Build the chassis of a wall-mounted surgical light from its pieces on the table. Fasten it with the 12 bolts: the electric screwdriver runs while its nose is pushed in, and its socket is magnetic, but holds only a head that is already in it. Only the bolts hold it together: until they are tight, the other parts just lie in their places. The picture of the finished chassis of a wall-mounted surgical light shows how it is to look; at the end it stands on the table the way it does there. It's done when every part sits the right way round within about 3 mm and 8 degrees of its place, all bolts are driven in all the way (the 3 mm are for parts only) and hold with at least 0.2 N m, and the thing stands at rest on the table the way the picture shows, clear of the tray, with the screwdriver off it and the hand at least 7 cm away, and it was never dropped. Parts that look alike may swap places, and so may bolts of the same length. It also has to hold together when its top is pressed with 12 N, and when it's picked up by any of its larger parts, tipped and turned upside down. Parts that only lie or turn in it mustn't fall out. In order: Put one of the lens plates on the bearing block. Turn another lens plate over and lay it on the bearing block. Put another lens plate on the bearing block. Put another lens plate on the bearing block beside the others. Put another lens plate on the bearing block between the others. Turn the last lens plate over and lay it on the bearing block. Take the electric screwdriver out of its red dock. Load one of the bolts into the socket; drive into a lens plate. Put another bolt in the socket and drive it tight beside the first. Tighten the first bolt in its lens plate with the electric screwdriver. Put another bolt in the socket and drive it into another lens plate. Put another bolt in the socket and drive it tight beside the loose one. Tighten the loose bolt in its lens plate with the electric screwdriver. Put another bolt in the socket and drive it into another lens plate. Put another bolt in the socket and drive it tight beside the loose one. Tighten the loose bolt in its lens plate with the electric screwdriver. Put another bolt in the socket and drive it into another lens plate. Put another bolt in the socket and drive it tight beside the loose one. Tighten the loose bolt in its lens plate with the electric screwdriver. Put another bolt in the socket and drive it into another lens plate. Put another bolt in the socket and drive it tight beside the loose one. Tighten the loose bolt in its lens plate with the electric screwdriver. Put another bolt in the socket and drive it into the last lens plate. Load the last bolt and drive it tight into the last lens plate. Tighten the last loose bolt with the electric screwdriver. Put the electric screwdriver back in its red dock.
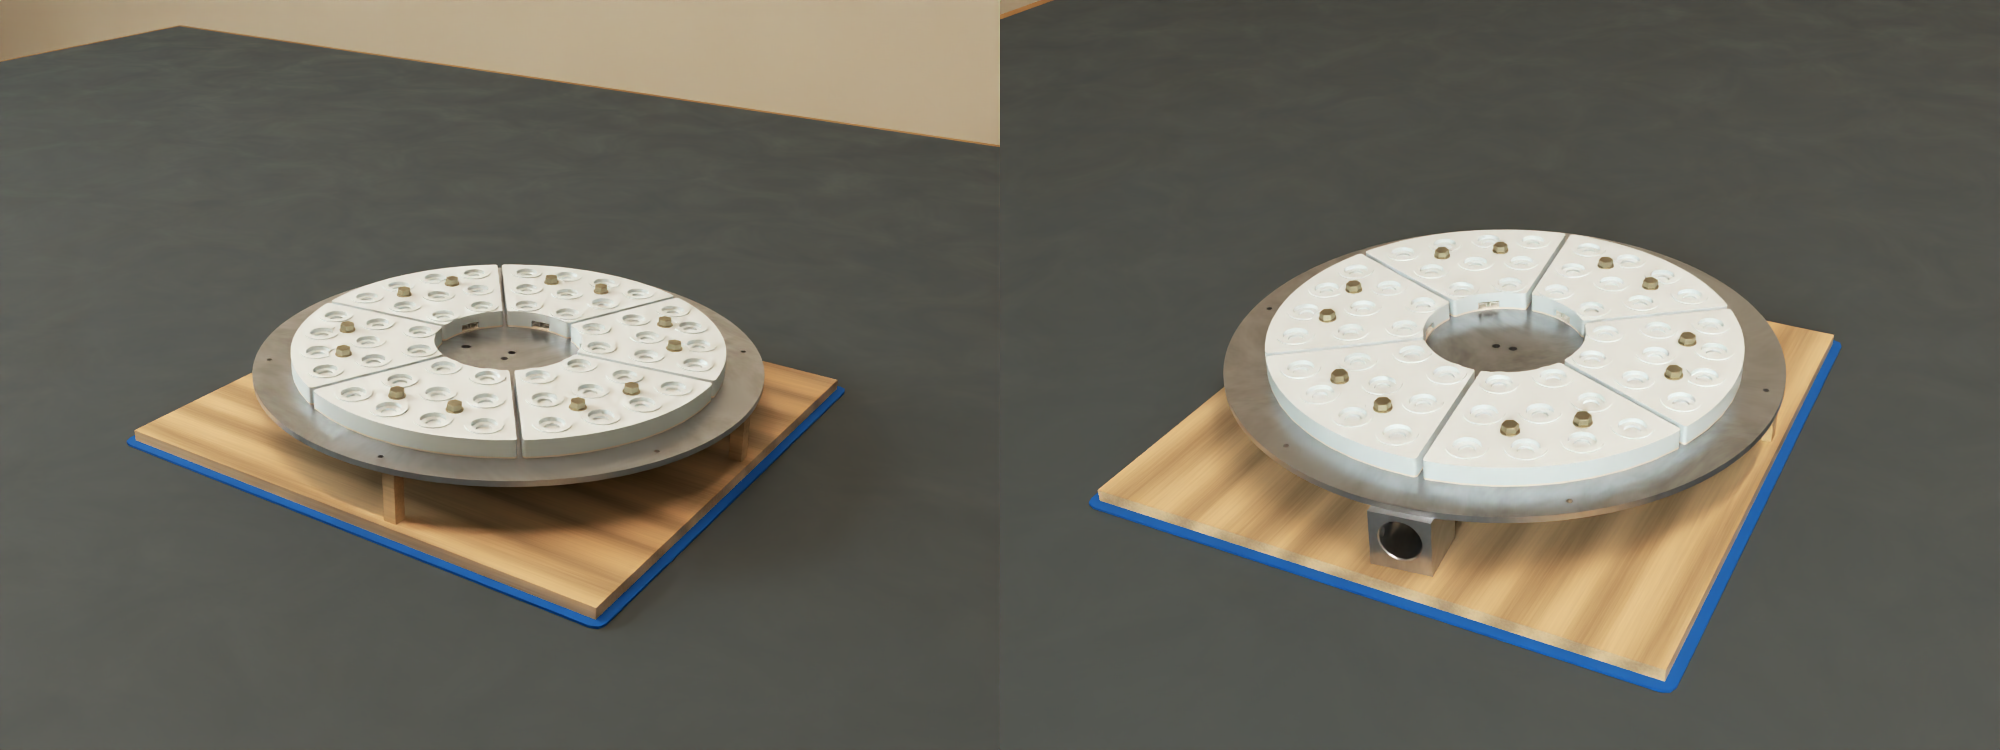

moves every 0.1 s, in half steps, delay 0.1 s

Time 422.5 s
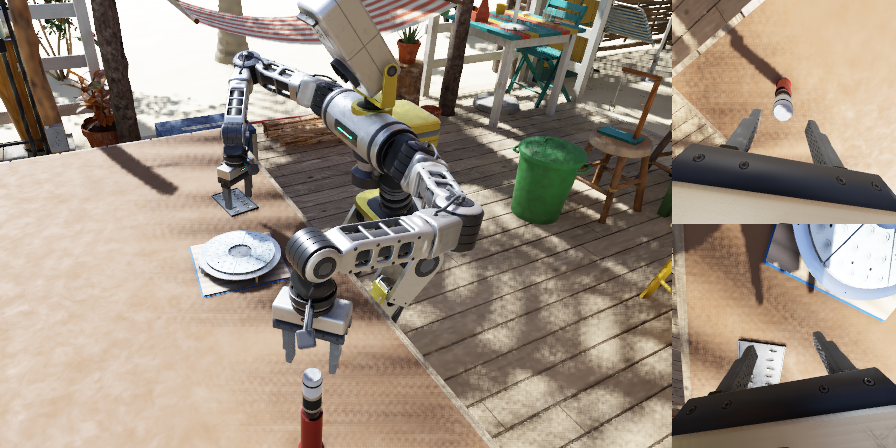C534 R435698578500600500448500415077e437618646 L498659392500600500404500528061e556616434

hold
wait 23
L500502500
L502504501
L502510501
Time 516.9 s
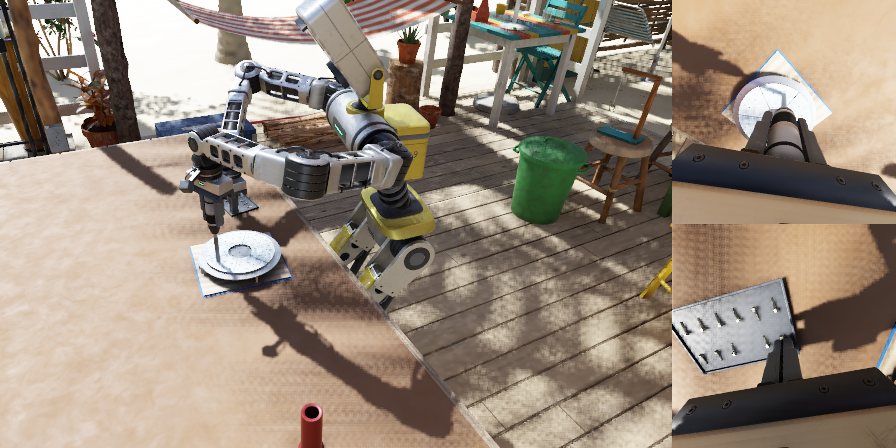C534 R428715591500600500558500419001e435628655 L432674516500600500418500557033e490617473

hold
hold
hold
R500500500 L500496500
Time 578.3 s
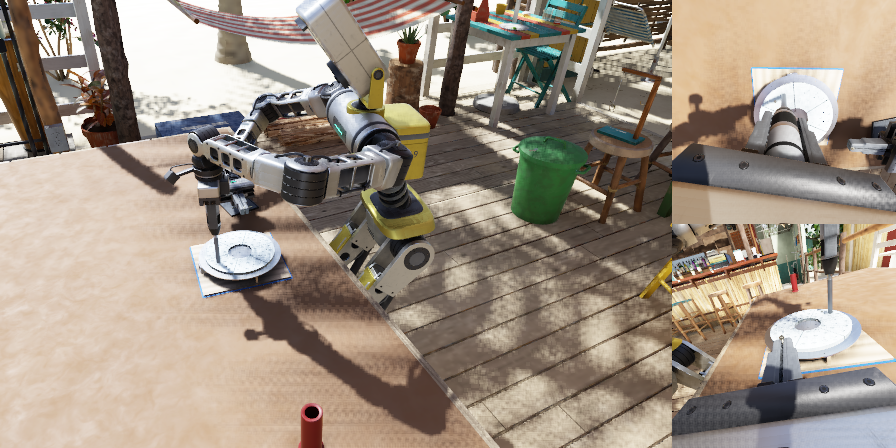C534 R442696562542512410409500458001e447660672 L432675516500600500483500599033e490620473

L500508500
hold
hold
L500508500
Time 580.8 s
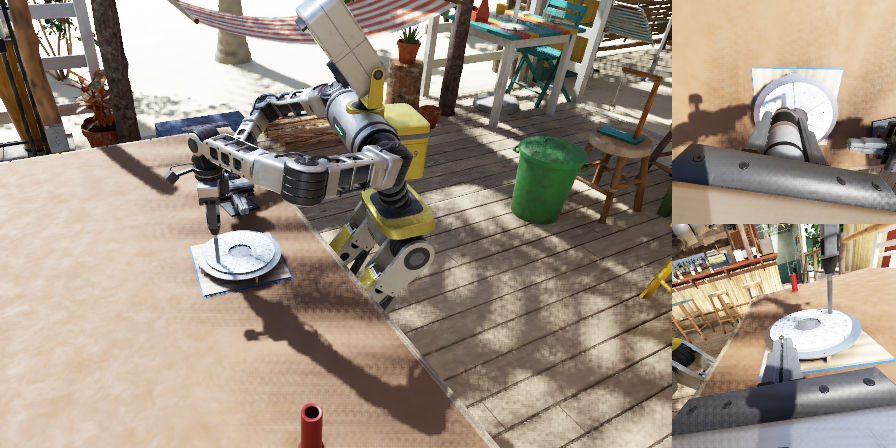C534 R442696562542512410409500458001e447660672 L432675516500600500483500599033e490620473

hold
hold
hold
hold
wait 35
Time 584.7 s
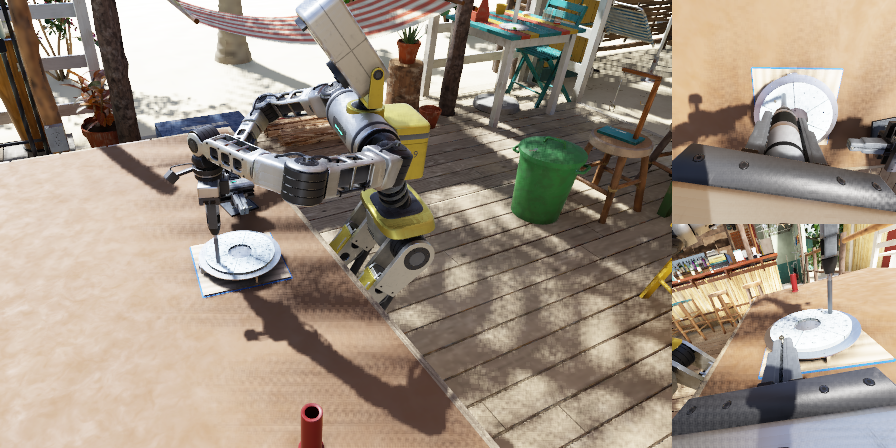C534 R442696562542512410409500458001e447660672 L432675516500600500483500599033e490620473

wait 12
L500498500
L500496500
L502490505500496500500
L504482512500492500500
L508474524501488498500
L510474534501482498500e492478514
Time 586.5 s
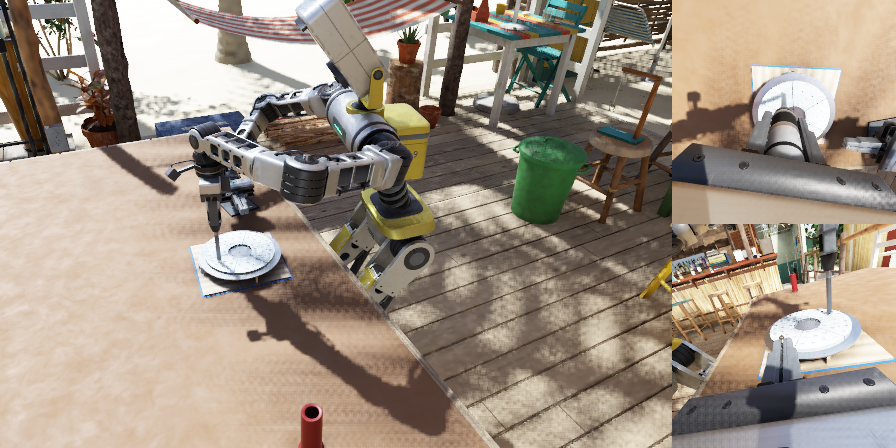C534 R442696562542512410409500458001e447660672 L433672519501600500477500597033e489618474

L514472548500476500500
L518468558500470500500
L519466567500464500500
L520466576500458500500
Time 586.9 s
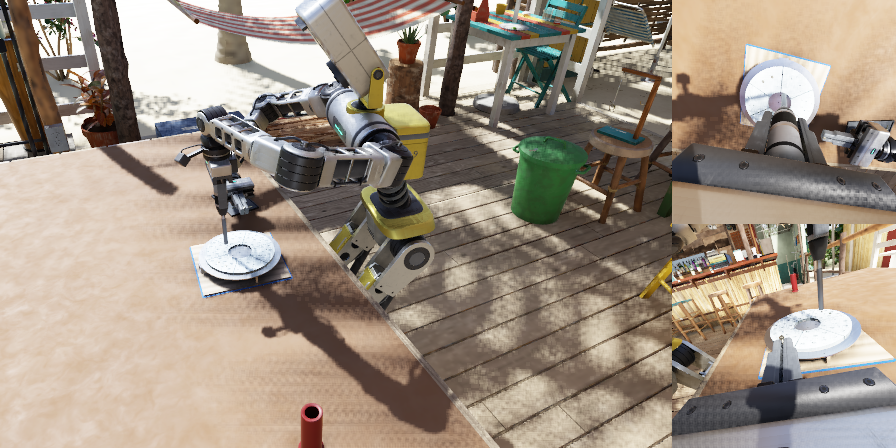C534 R442696562542512410409500458001e447660672 L436666531501600500456500590033e486613479

L522468581500458500500
L521468579502458501500e483464545
L519474574502460501500
L515480566500466500500
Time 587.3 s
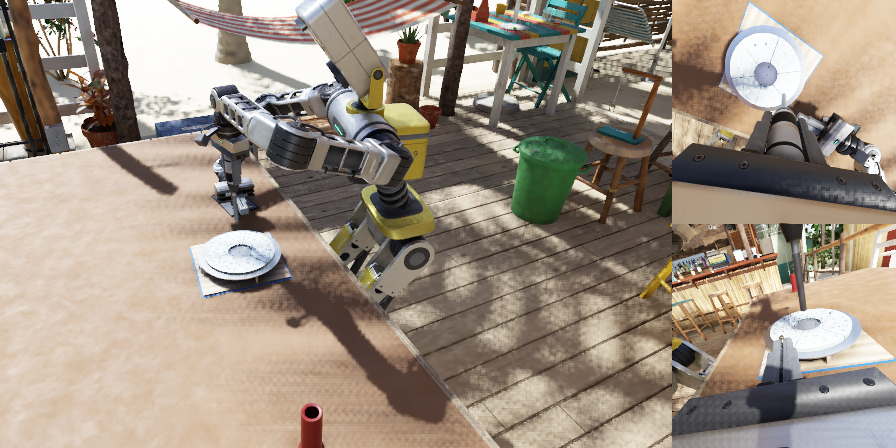C534 R442696562542512410409500458001e447660672 L441659548500600500430500572033e482606489

L511486556500474500500
L506490545500478500500
L504494534502486501500
L500500523502492501500
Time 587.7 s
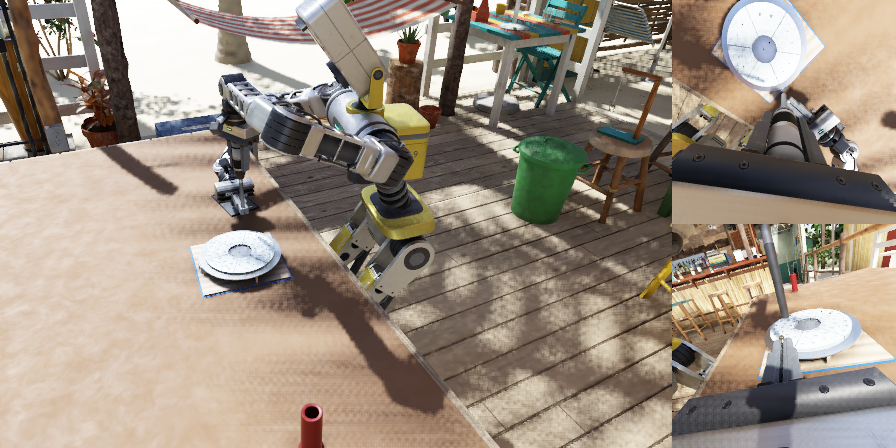C534 R442696562542512410409500458001e447660672 L442657559500600500419500559033e479603496

L497502514500496500500
L497502507
hold
L500500500
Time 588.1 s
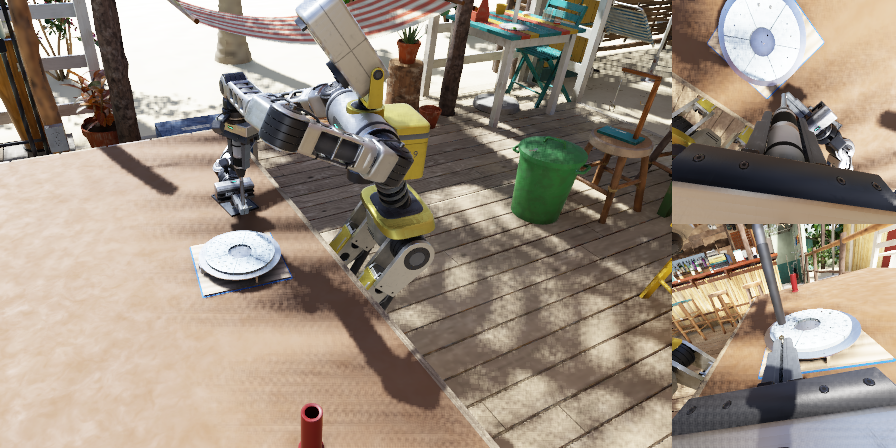C534 R442696562542512410409500458001e447660672 L442658561500600500418500558033e478603498

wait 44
L501500503
L500502504
L501506509
L500510511
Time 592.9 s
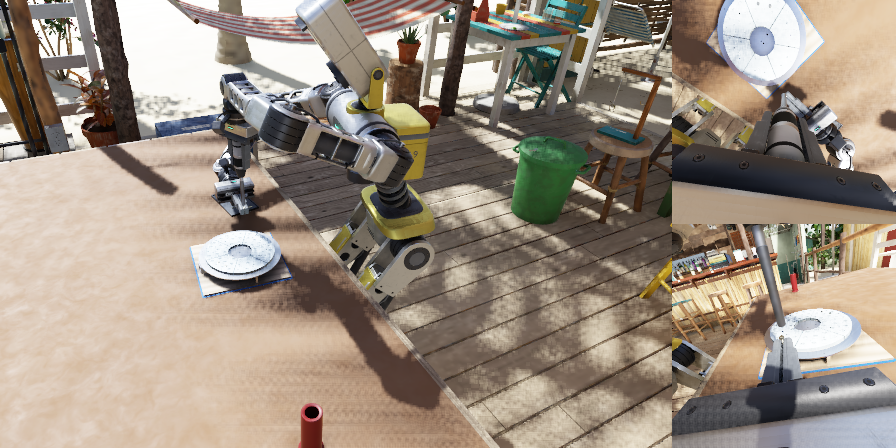C534 R442696562542512410409500458001e447660672 L442659561500600500418500558033e477603499

L501510509
L502506507
L501504503
L500504500
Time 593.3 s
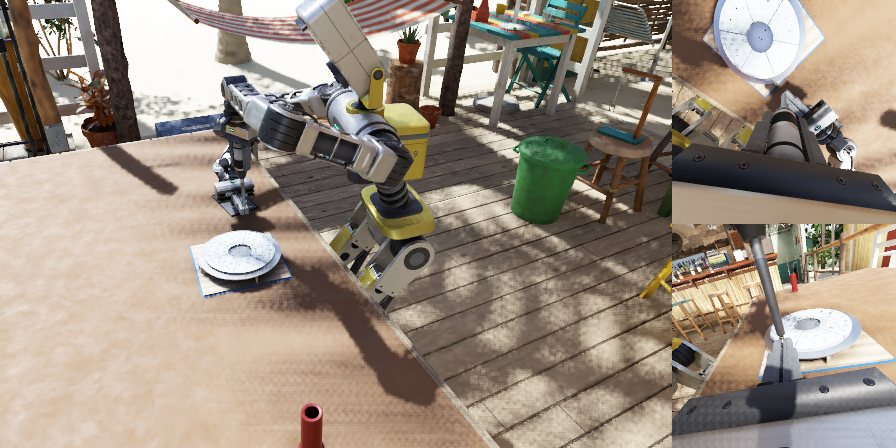C534 R442696562542512410409500458001e447660672 L442661563500600500418500558033e477604500

L500506500
L500506500
L502508501
L502510501
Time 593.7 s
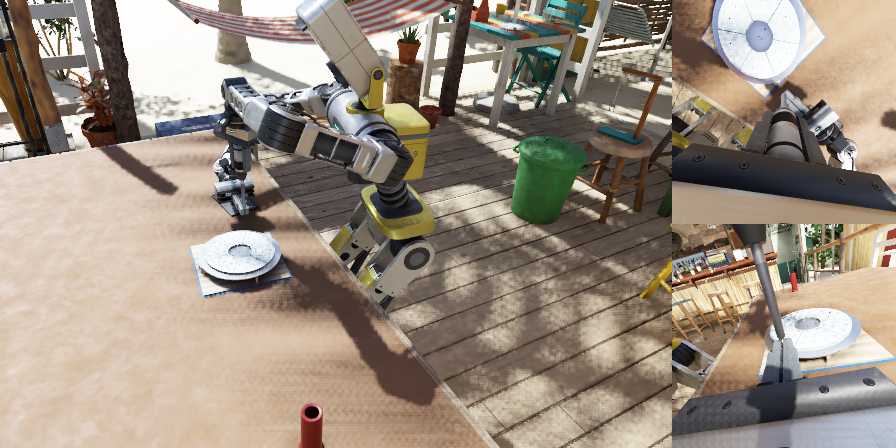C534 R442697562542513410409500458001e447660672 L442662563500600500418500558033e476605500

L500510500
L500512500
L500512500
hold
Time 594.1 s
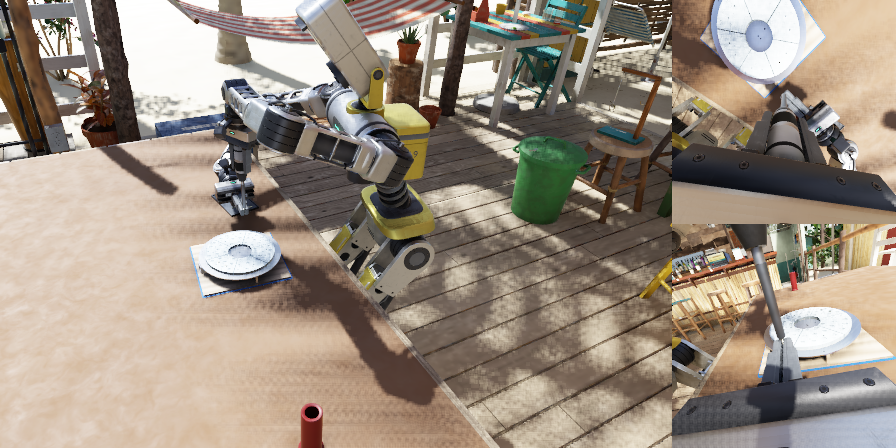C534 R442697562542513410409500458001e447660672 L442663563500600500418500558033e476605500

L500506500
L500502500
L500500500
L500500500
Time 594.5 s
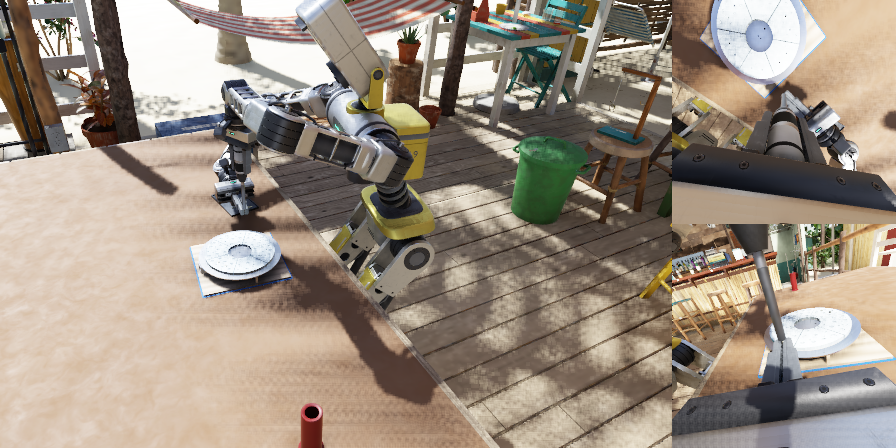C534 R442696562542513410409500458001e447660672 L442663563500600500418500558033e476605500

L500500500
hold
hold
hold
hold
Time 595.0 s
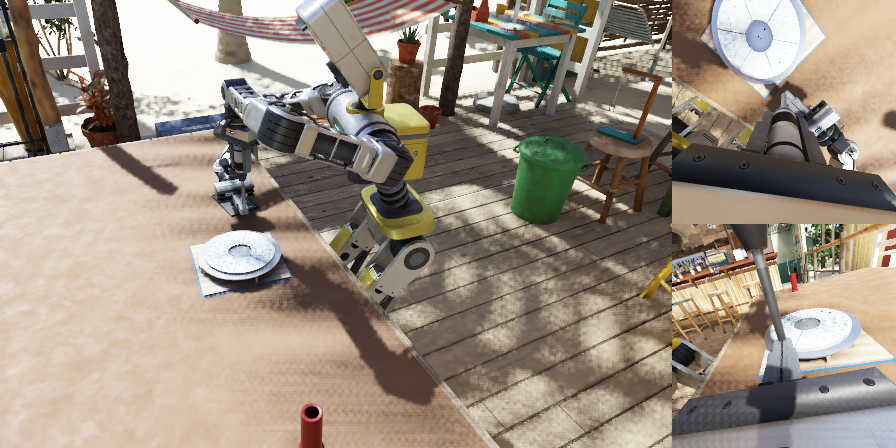C534 R442696562542513410409500458001e447660672 L442663563500600500418500558033e476605500

hold
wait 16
R500498500500502500514
R500498500500502500508
hold
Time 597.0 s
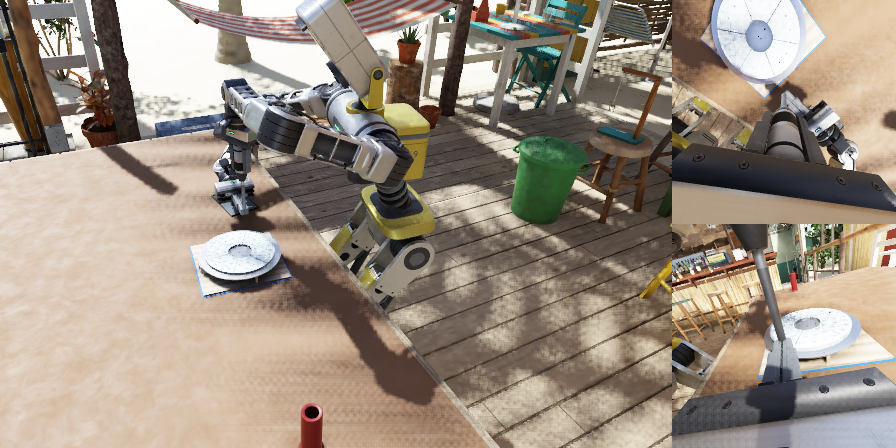C534 R442696562541513410409500458012e447660672 L442663563500600500418500558033e476605500

hold
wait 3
R498500506
R496502511
R492504516500498504500 L502498494
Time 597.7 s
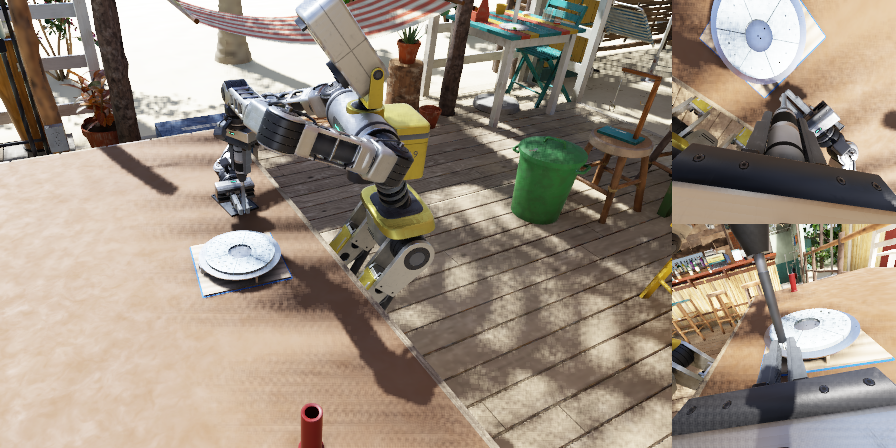C534 R442696563541513410409500459009e447660672 L442663563500600501418499558033e476605499

R489504524504496512500 L504496489
R481508531508494524500 L506496479e510490491
R480510535510492534500 L507496471
R478512541513488544500 L508498458
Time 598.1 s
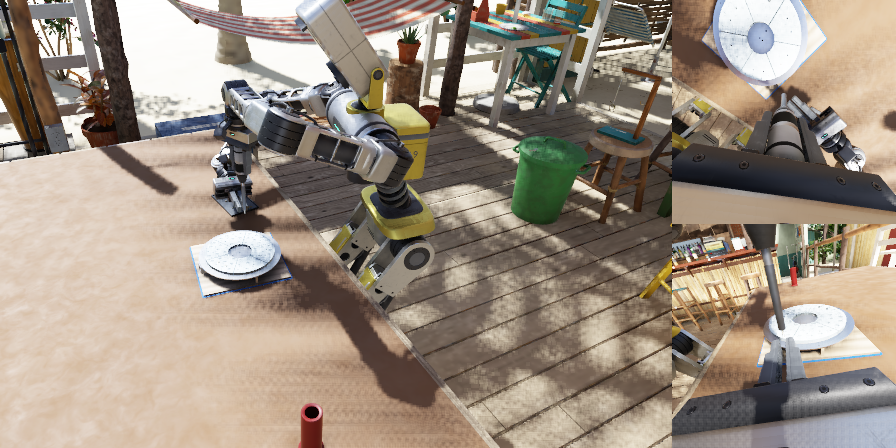C534 R439697568542522412411490455007e448656675 L443663560500600500418500558033e478604496

R475512544516482553500 L508498445
R471514547520476564500e495448509 L509502433
R469514548523470569500 L511504423
R466514549525464568500 L512508414
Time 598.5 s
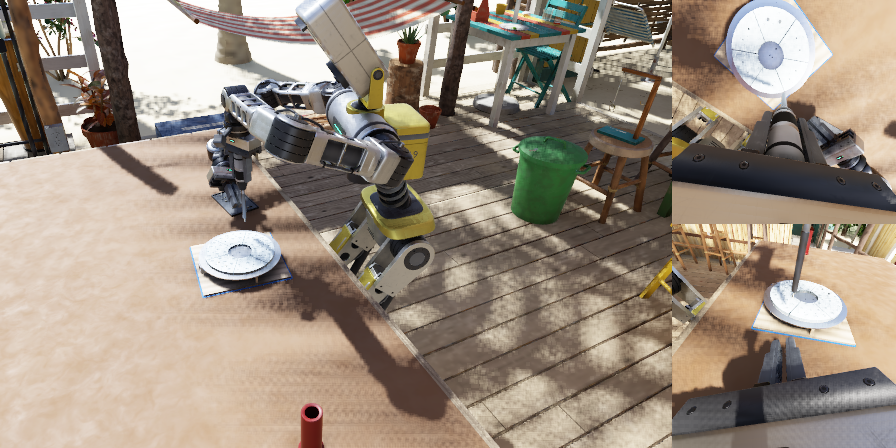C534 R433700578538551423430461440007e447645678 L445663547500600500418500558033e485606484

R465514551529460565500 L511510410
R465512553530454561500 L509510409
R466512554532450557500 L507508415e551514451
R466512554534446552500e489464485 L506510423
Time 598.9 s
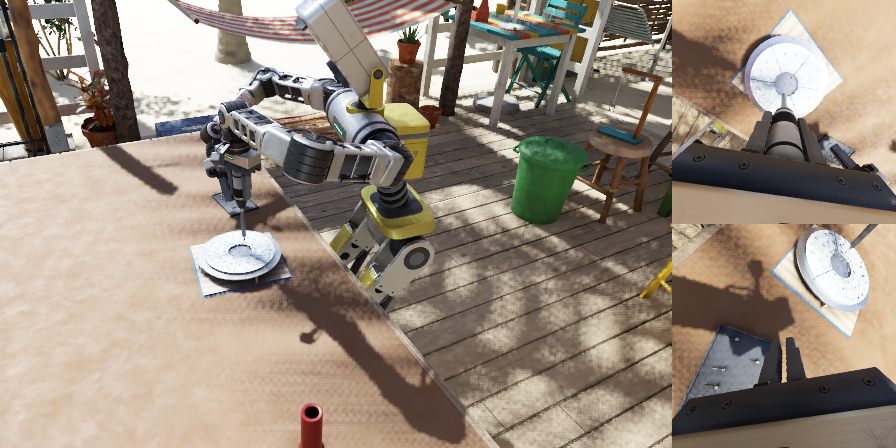C534 R425703590528581448477453415007e446637677 L447666527500600501418500558033e496610471

R466510554534444545500 L507510436
R465510551534446541500 L507512449
R469512546534450535500 L504512463
R475512537530456527500 L500508477
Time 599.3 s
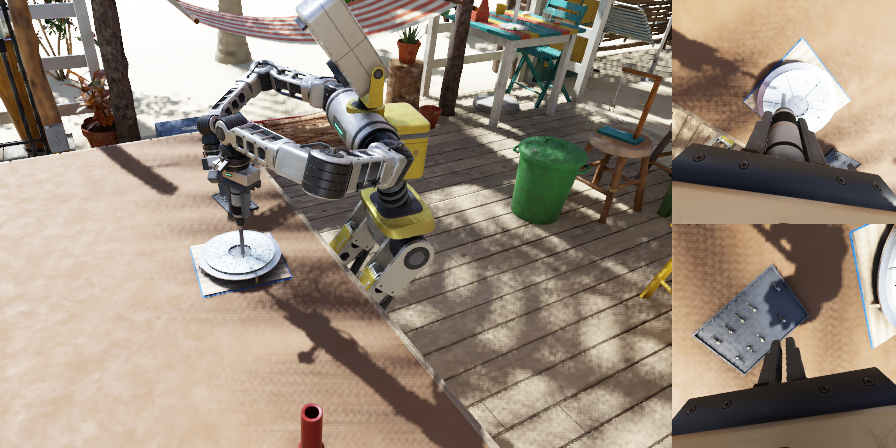C534 R418706602512597479527477407007e443632673 L448669514500600500418500558033e502613466

R480514531524464520500e490484481 L501506485
R484514524518474514500 L500506494
R490510515514484508500
R495510509507492503500
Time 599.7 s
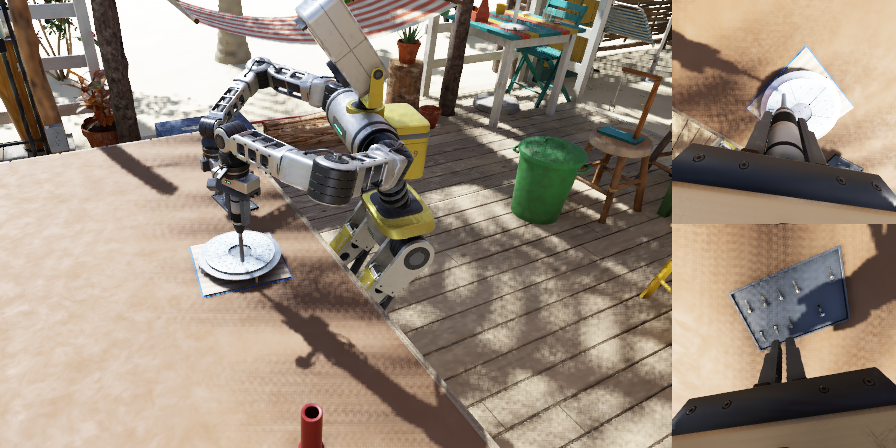C534 R414709608501600498552498414007e442629670 L448670511500600500418500558033e503614465

R499508504
hold
R501502498500500500500
L502500501
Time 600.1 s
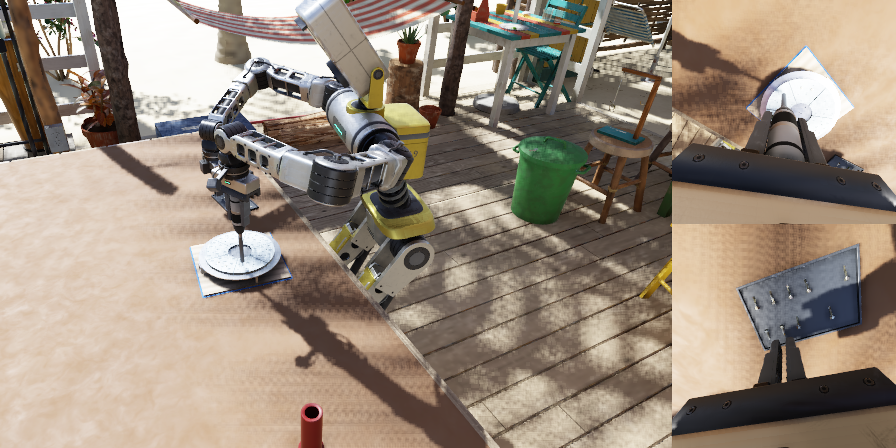C534 R413710609500600500553500415007e441630670 L448670511500600500418500558033e503614465

R500500500
L500498500
hold
hold
hold
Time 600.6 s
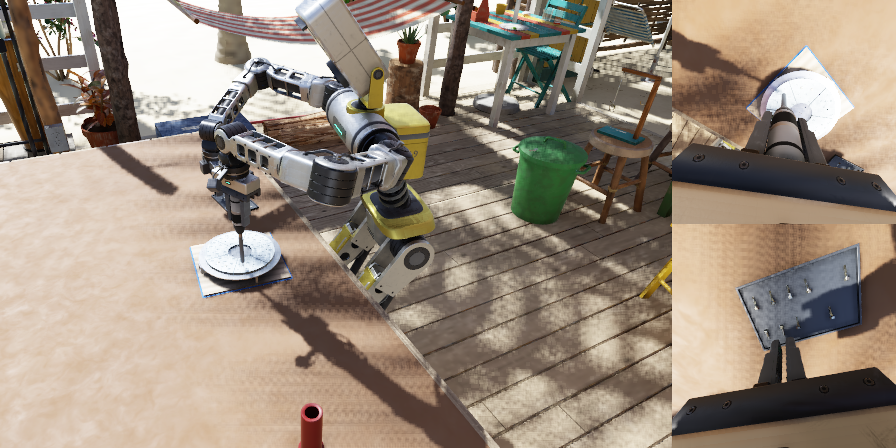C534 R413710609500600500553500415007e441630670 L448670511500600500418500558033e503615465

hold
hold
hold
hold
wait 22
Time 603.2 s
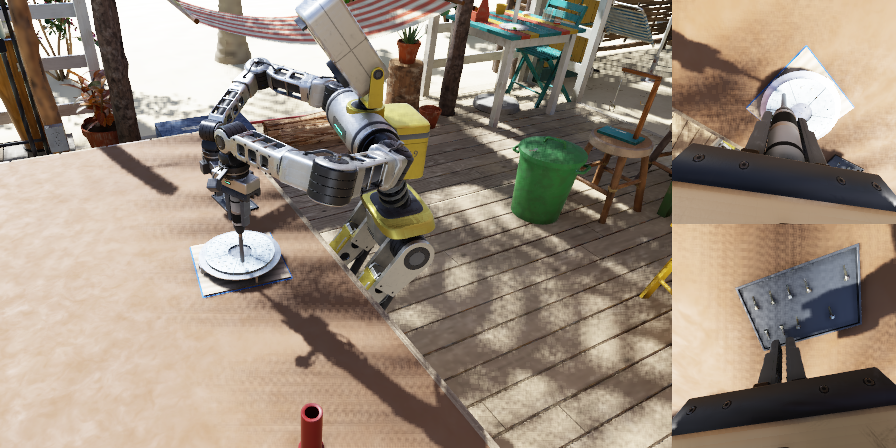C534 R413710608500600500553500416007e441630670 L448670511500600500418500558033e503614465

hold
hold
hold
hold
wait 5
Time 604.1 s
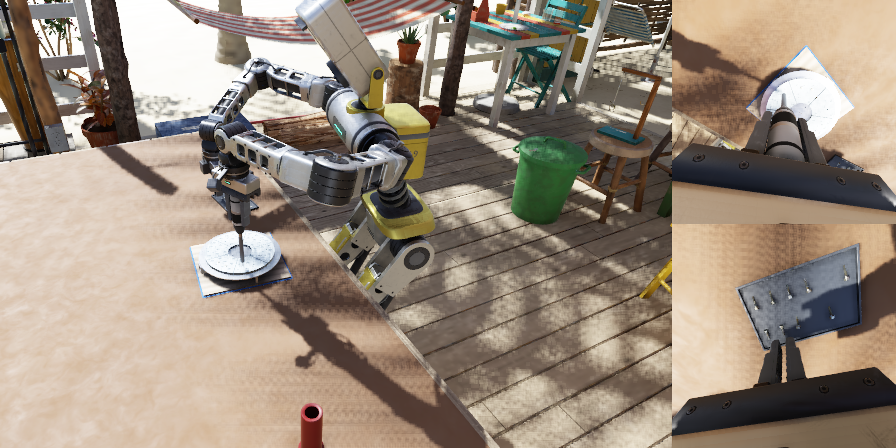C534 R413710609500600500553500416007e441630670 L448670511500600500418500558033e503614465

hold
hold
hold
hold
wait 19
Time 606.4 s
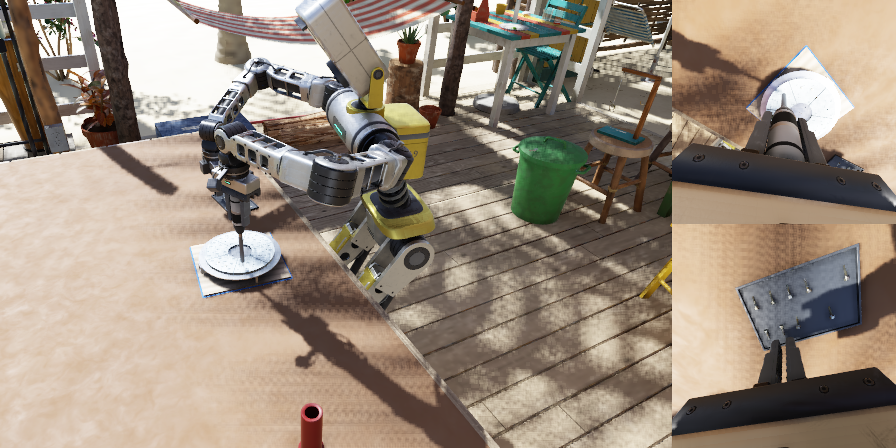C534 R413710608500600500553500416007e441630670 L448670511500600500418500558033e503614465

hold
hold
hold
hold
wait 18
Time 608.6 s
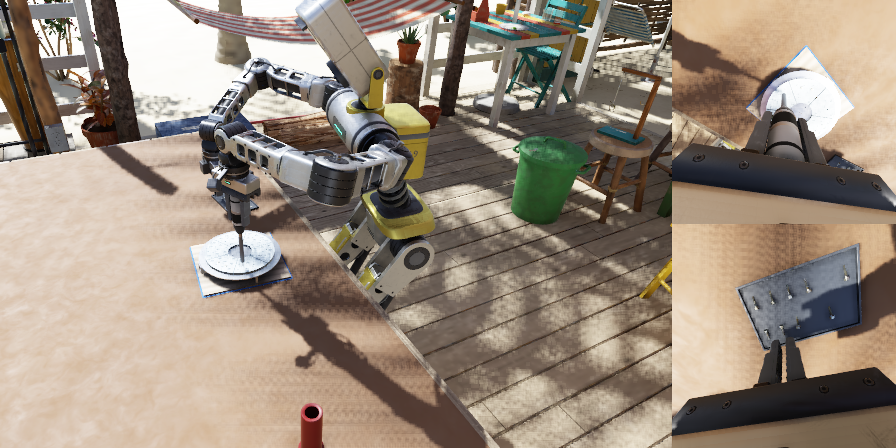C534 R413710608500600500553500416007e441630670 L448670511500600500418500558033e503614465

hold
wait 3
R502502501 L502500501
L501500503
R504506501 L503502503
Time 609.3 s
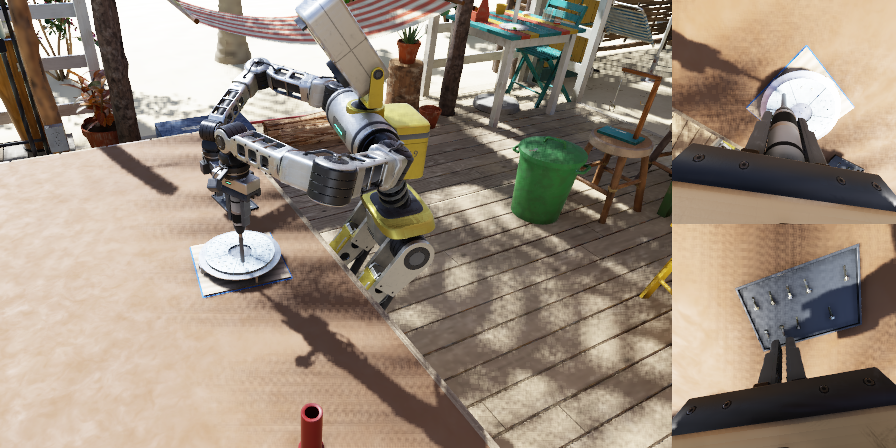C534 R413710609500600500554500416007e441630670 L449671512500600500418500558033e503615465

R506508502 L502502505
R505510504 L503502503
R503512503 L502502501
R504514501 L500502500
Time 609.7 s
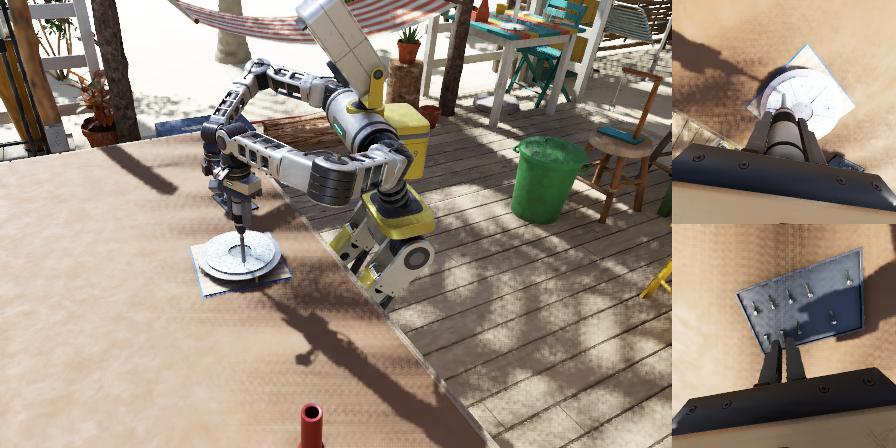C534 R414712609500600500554500416007e441631670 L449672512500600500418500558033e503615465

R502512501 L500502500
R502510501 L500502500
R500510500 L500504500
R500508500 L500504500
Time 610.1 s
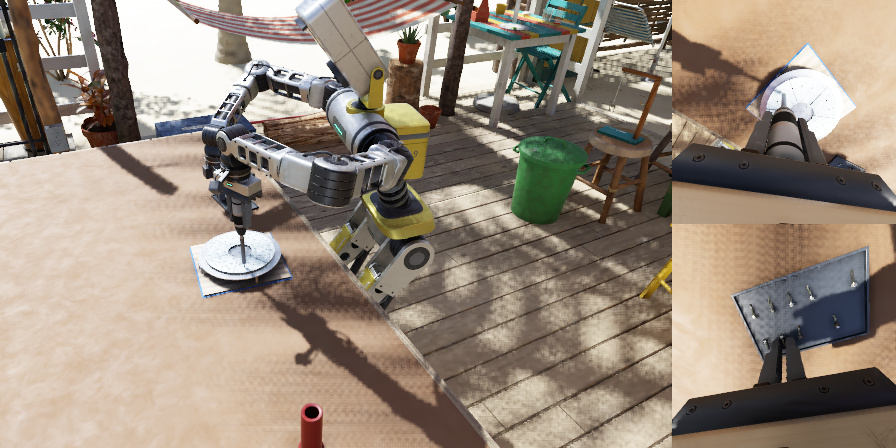C534 R415715609501600500553500415007e441632670 L449673512500600500418500558033e503615465

R500504500 L500502500
R500502500 L500502500
R500504500500500500493 L500502500
L500502500
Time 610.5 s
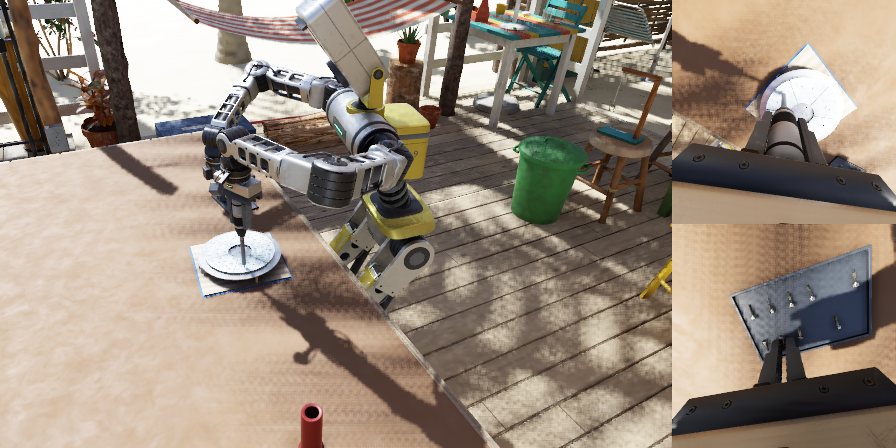C534 R415715609500600500553500415005e441632670 L449673512500600500418500558033e503616465

L500502500
L500504500
L500504500
L500508500
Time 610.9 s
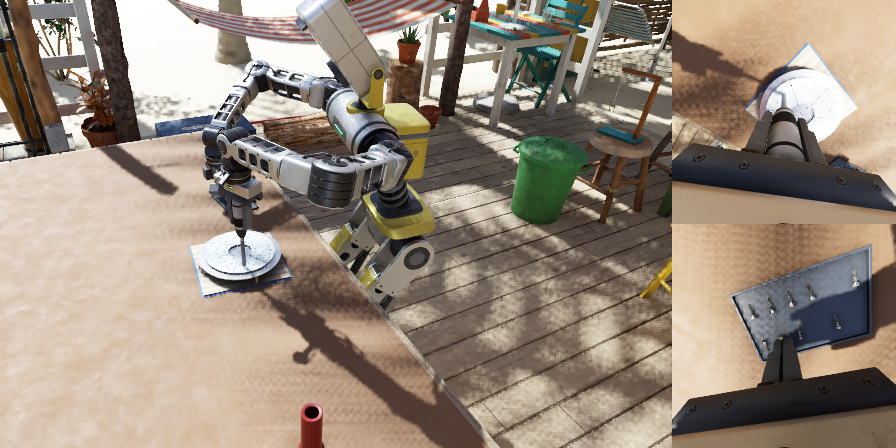C534 R415715609500600500553500415001e441632670 L449674512500600500418500558033e503616464

L500510500
L500510500
hold
hold
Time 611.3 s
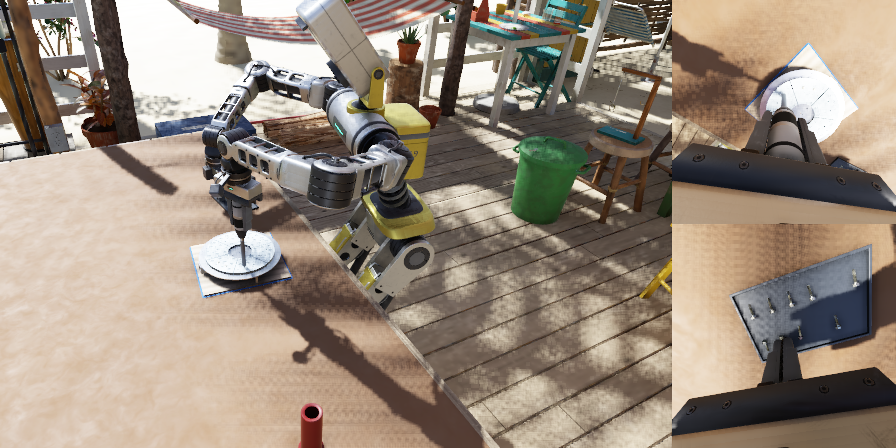C534 R415715609500600500553500415001e441632670 L449674512500600500418500558033e503616464

hold
hold
hold
hold
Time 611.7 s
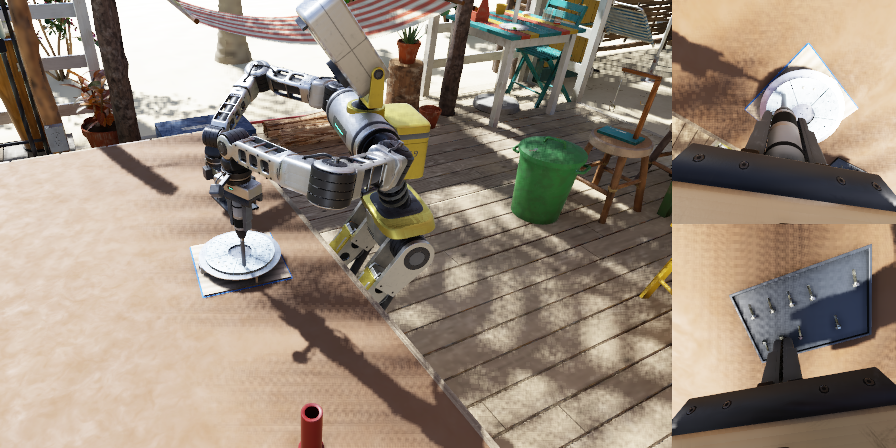C534 R415715609500600500553500415001e441632670 L449674512500600500418500558033e503616464

hold
hold
hold
hold
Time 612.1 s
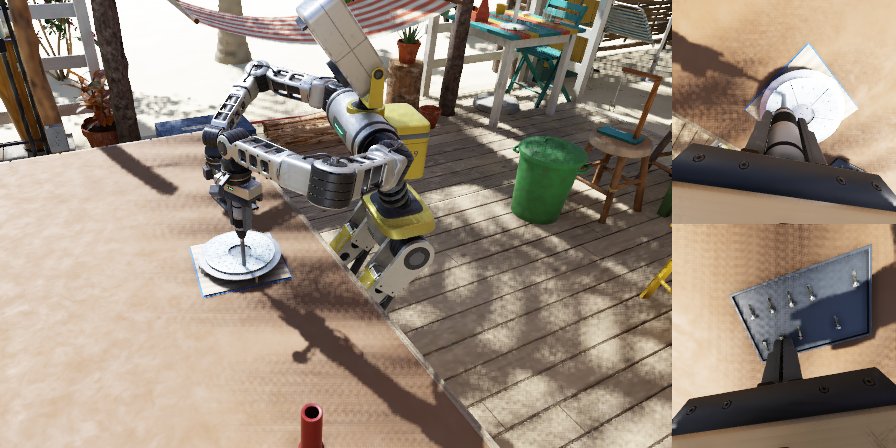C534 R415715609500600500553500415001e441632670 L449675512500600500418500558033e503616464

hold
hold
hold
hold
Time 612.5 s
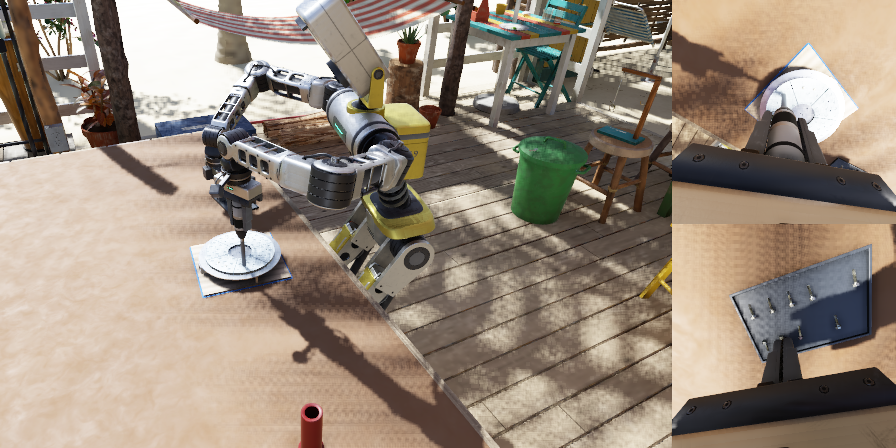C534 R415715609500600500553500415001e441632670 L449675512500600500418500558033e503616464

hold
hold
L500508500
hold
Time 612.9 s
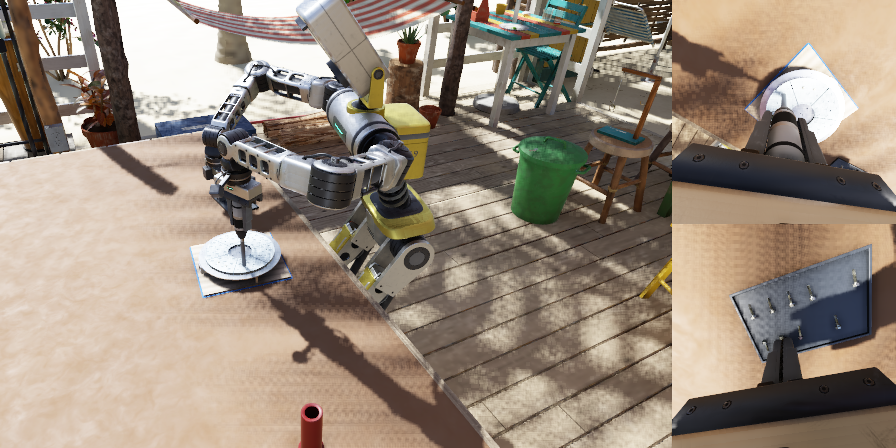C534 R415715609500600500553500415001e441632670 L449675512500600500418500558033e503616464

hold
L500506500
hold
L500502500
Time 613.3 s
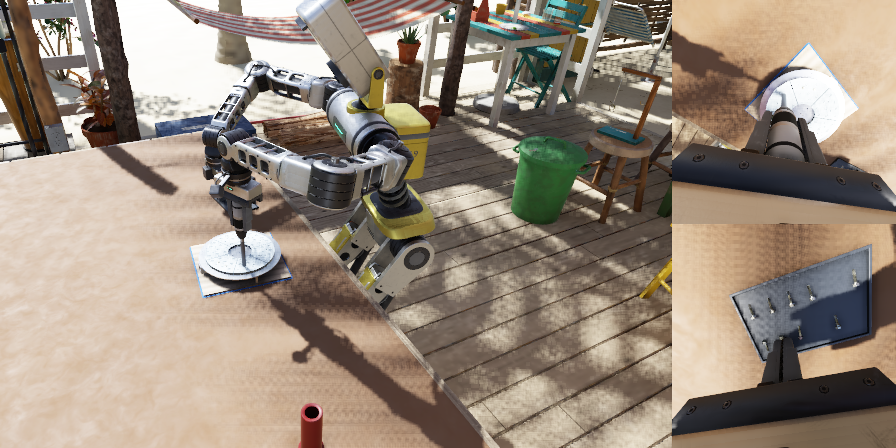C534 R415715609500600500553500415001e441632670 L449675512500600500418500558033e503616464

L500500500
L500500500
L500498500
hold
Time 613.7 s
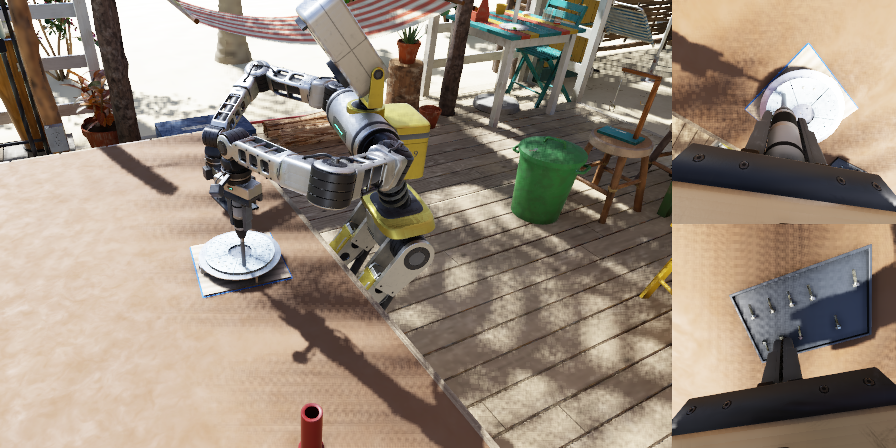C534 R415715609500600500553500415001e441632670 L449674512500600500418500558033e503616464

hold
hold
hold
hold
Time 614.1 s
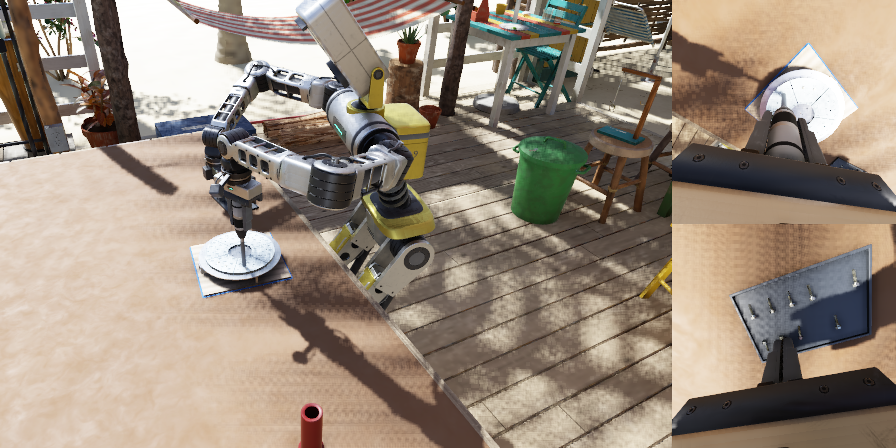C534 R415715609500600500553500415001e441632670 L449674512500600500418500558033e503616464

hold
hold
hold
hold
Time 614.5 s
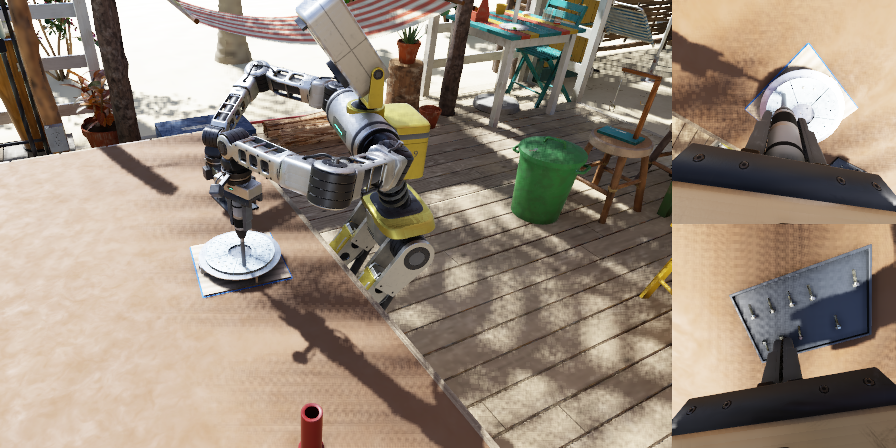C534 R415715609500600500553500415001e441632670 L449674512500600500418500558033e503616464

hold
hold
hold
R500502500 L499496502
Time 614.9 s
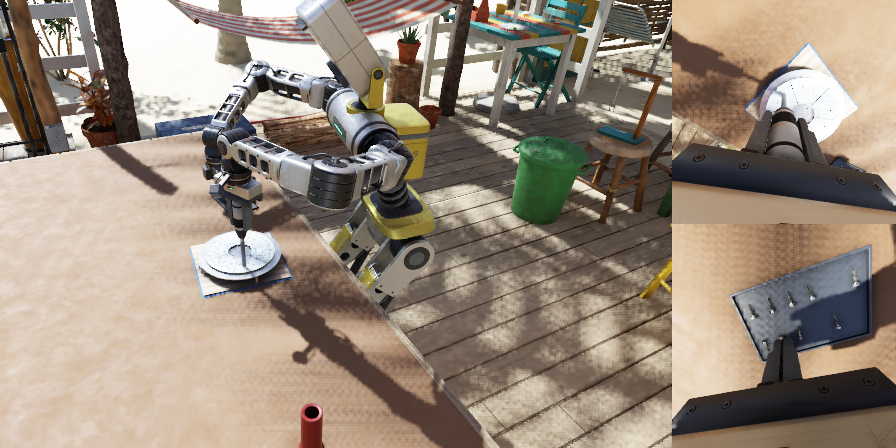C534 R415715609500600500553500415001e441632670 L449674512500600500418500558033e503616464

R500498500 L499494502
R503494499498502499500 L499490504
R504488495496506499500 L498484510
R506486490491512495500 L498480521
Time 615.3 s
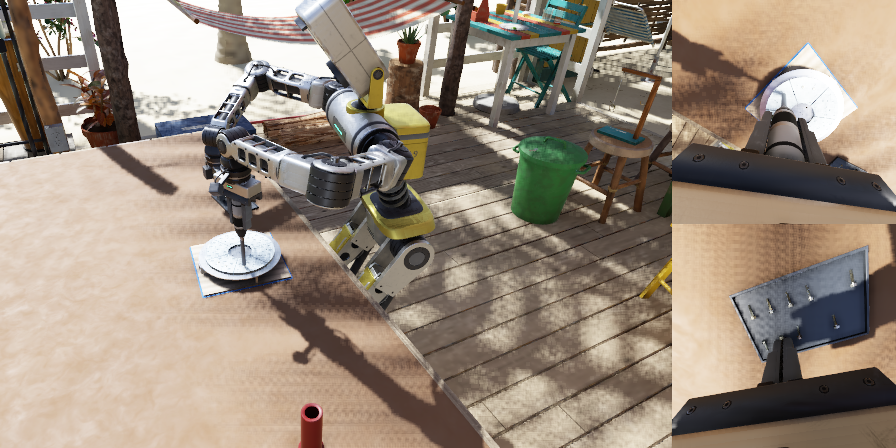C534 R415714609501600499552498414001e441632670 L449673513500600500418500558033e502615465

R511484483485520490500 L497478531
R516484476479530483500 L495474545
R521482467474538477500 L492472559e468472533
R524484460470546471500 L490470569
